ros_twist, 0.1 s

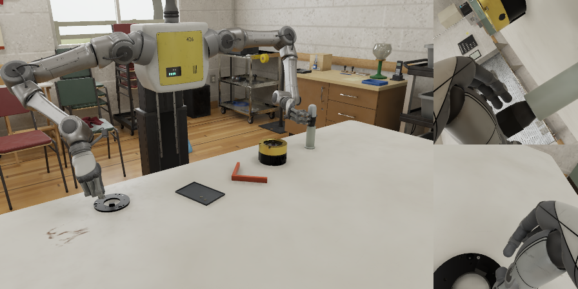R 448 -487 51, 8 23 -97, 95 -32 0, 7, tips 17 34 122, 18 67 124, 7 47 80, -11 43 71. L 454 458 139, 93 34 -12, -34 94 5, 54, tips 13 -15 134, 25 -86 135, 7 -86 135, -11 -86 132. Base. Camera 1480 -739 583, -78 52 -35, 56 83 -2

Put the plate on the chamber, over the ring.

right_twist: {linear: {x: 0.000, y: 0.000, z: 0.000}, angular: {x: 0.00, y: 0.00, z: 0.00}}
right_gripper: {position: 0.007}
right_thumb: {thumb_x: 0.000, thumb_y: 0.000, thumb_z: 0.000}
right_index: {index_x: 0.000, index_y: 0.000, index_z: 0.000}
right_middle: {middle_x: 0.000, middle_y: 0.000, middle_z: 0.000}
right_ring: {ring_x: 0.000, ring_y: 0.000, ring_z: 0.000}
left_twist: {linear: {x: 0.000, y: 0.000, z: 0.000}, angular: {x: 0.00, y: 0.00, z: 0.00}}
left_gripper: {position: 0.054}
left_thumb: {thumb_x: 0.002, thumb_y: 0.011, thumb_z: 0.000}
left_index: {index_x: 0.000, index_y: 0.000, index_z: 0.000}
left_middle: {middle_x: 0.000, middle_y: -0.011, middle_z: 0.000}
left_ring: {ring_x: 0.000, ring_y: -0.017, ring_z: 0.000}
cmd_vel: {linear: {x: 0.000, y: 0.000}, angular: {z: 0.00}}
